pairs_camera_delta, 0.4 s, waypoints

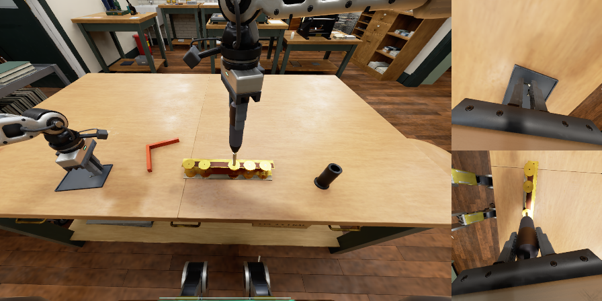R 26 -76 362, 0 67 74, -26 -72 65, 37. L -452 68 533, 0 67 74, 24 72 -65, 14. Base. Head 0 48. Camera 464, 0 -67 -74

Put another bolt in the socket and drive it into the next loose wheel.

R: position x=+0 y=+2 z=+3 rotation rx=+0.1 ry=+0.0 rz=+0.0 grip=-10 | L: position x=+0 y=+6 z=+6 rotation rx=+0.0 ry=-1.0 rz=-1.1 grip=-14 | base forward=+0 left=+0 turn_left=+0.0 | head pan=+0.1 tilt=+0.0
